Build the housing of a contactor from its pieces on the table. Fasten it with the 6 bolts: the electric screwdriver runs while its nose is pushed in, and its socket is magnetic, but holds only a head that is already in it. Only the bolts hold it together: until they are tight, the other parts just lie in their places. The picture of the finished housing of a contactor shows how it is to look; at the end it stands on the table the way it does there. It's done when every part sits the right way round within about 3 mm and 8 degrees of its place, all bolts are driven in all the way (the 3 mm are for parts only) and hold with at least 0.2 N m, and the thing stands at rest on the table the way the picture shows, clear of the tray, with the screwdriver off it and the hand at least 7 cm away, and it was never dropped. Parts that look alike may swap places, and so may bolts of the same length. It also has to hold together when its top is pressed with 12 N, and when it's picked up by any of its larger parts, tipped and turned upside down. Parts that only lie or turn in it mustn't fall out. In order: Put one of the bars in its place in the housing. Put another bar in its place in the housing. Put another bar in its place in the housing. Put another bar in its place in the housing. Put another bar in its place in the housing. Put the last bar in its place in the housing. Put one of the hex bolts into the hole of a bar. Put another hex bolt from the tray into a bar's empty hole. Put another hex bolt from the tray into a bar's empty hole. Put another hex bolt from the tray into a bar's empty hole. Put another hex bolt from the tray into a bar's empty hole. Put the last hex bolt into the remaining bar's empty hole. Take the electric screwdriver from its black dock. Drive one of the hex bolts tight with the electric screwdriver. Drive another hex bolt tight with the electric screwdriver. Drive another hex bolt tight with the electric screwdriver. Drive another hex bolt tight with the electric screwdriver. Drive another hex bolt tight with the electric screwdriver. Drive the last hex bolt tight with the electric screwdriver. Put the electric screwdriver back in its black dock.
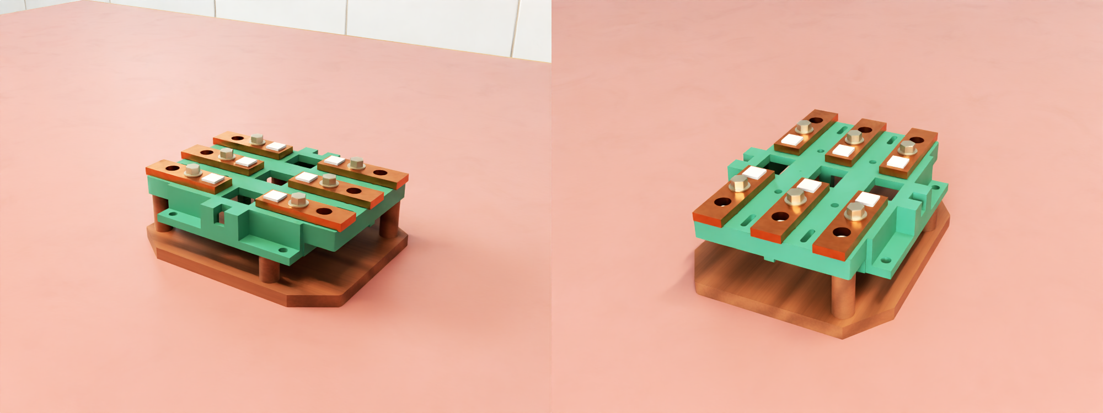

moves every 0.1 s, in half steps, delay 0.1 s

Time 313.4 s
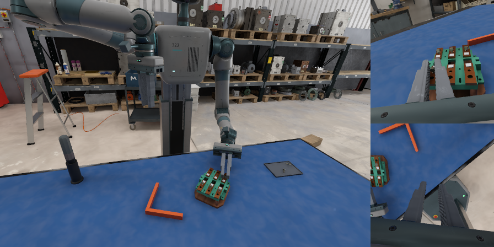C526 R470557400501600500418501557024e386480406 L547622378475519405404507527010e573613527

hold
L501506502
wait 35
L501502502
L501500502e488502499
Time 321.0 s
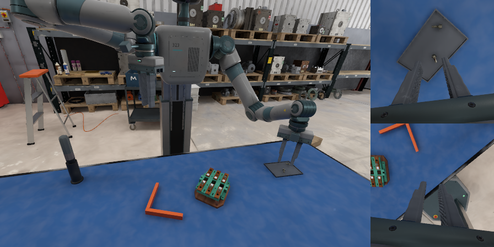C526 R470557400501600500418501557024e386480406 L628627408500600495587498450040e615592489

L507524506
L501512502
hold
hold
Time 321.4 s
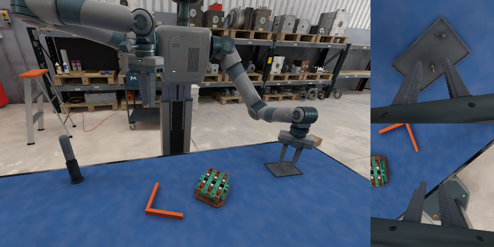C526 R470557400501600500418501557024e386480406 L630633410500600500592500460040e618590490

hold
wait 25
L500498502500500500488
L498500501e508494502
L498502501498498500477
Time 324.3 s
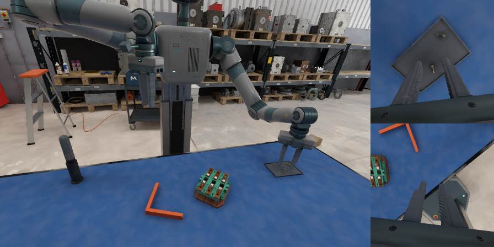C526 R470557400501600500418501557024e386480406 L630633410500600500592500460028e618590490

L498504501e515488506
L496508501e515488506
L496508501e517488504
L498508501500498502500e518488502
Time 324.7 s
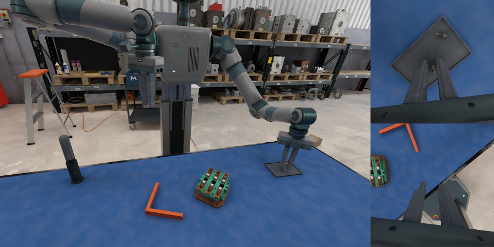C526 R470557400501600500418501557024e386480406 L629634409501600500592499461017e620589491

L500508502
L500510502e517488504
L498510501500500500500
L500510502e518486502
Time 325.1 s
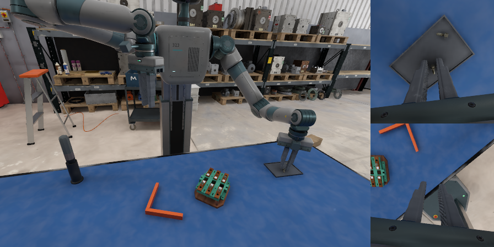C526 R470557400501600500418501557024e386480406 L629636409500600500592500461017e623588492

L500510502
L500512502
L498510501
L500508502
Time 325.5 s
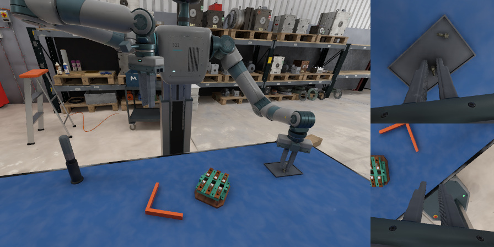C526 R470557400501600500418501557024e386480406 L629638409500600500592500461017e625586493

L500506502
L500498502
hold
hold
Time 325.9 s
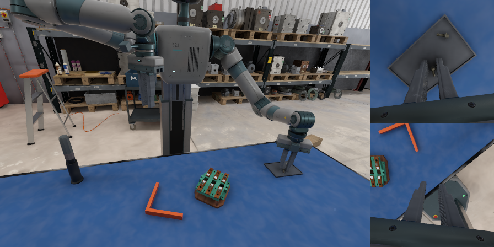C526 R470557400501600500418501557024e386480406 L629638409500600500592500461017e625586493

hold
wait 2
L500498502500500500483
hold
hold
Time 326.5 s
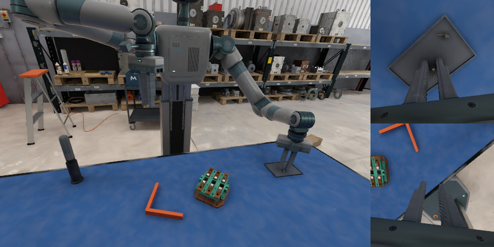C526 R470557400501600500418501557024e386480406 L629638409500600500592500461010e625586493

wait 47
L500494502
L500488502
L496476501498506500500
L490460498494516501500
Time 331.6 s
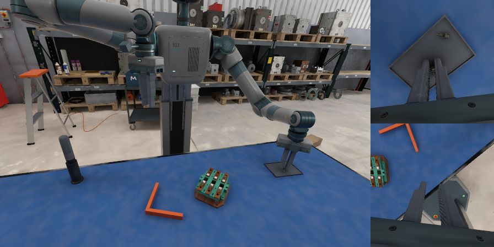C526 R470557400501600500418501557024e386480406 L629637410500600500592500461011e625586493

L479446493485532503500
L466436488477550503500
L447436481468566503500
L431442477463576499500
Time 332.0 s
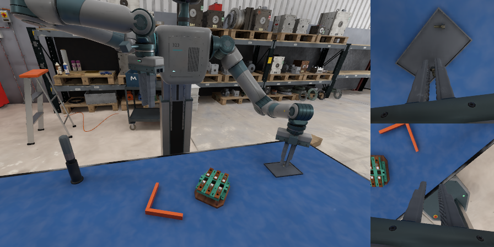C526 R470557400501600500418501557024e386480406 L625629408499600491583496445011e628585495

L418448474460582494500
L410452472459584492500
L406458473458584488500
L403462474457582483500
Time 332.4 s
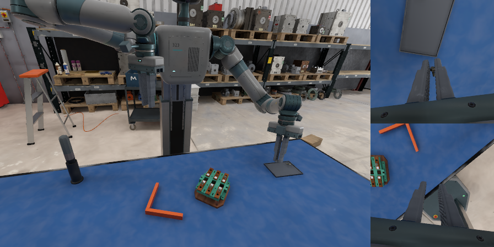C526 R470557400501600500418501557024e386480406 L613621403494596471550478416011e631583501

L404466472454580478500
L404472472452578476500
L402474472451576472500
L402474470450574467500
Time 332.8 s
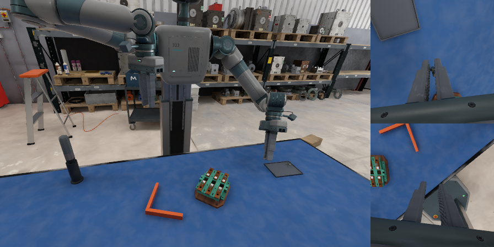C526 R470557400501600500418501557024e386480406 L598616398488587452506453412011e632583506

L402476472449570463500
L404478472448568460500
L405480475447564456500
L405480475446562452500
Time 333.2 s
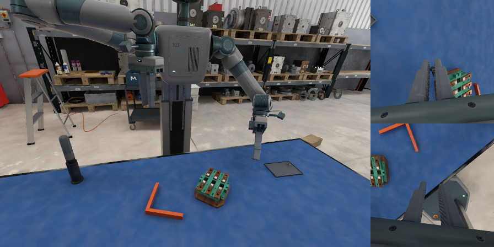C526 R470557400501600500418501557024e386480406 L582612393483574435463434434011e631585509

L407482477448556452500e485514504
L415484477453548456500
L423488479457540459500e439550514
L427492480460534461500e371596538
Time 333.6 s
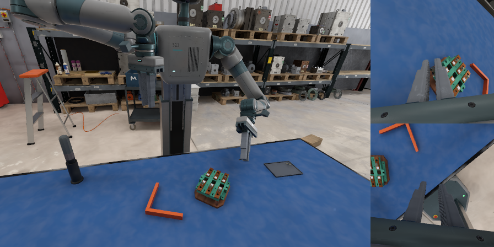C526 R470557400501600500418501557024e386480406 L567609388479559422430435470011e629587510

L434496484462530462500e313622557
L440498485462526462500e294614561
L441500488461524458500e297590557
L437504487458524453500e306568551
